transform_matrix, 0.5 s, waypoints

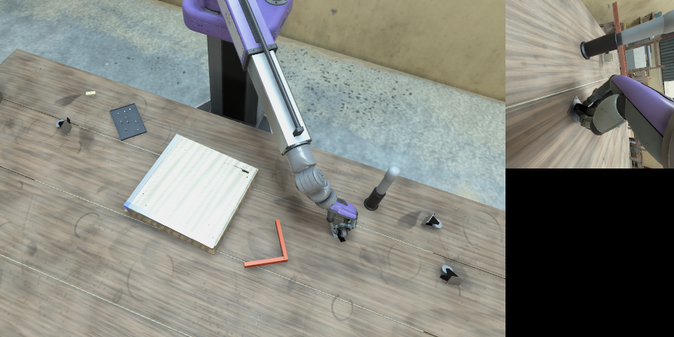R 595 633 26, 43 26 -87, -51 86 0, 14, tips 15 32 123, 23 62 123, 6 61 124, -9 32 78, -18 32 70. Base. Camera 1148 484 1107, -51 -14 -85, -35 93 5
matrix: -0.744 -0.512 0.429 0.595 -0.444 0.859 0.256 0.633 -0.500 0.000 -0.866 0.026; gripper: 0.014; thumb: 0.015 0.032 0.123; index: 0.023 0.062 0.123; middle: 0.006 0.061 0.124; ring: -0.009 0.032 0.078; little: -0.018 0.032 0.070
base: 0.000 0.000 0.000

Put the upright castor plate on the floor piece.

gripper: 0.000; thumb: 0.017 0.050 0.115; index: 0.023 0.052 0.121; middle: 0.006 0.051 0.119; ring: -0.008 0.030 0.073; little: -0.016 0.031 0.064
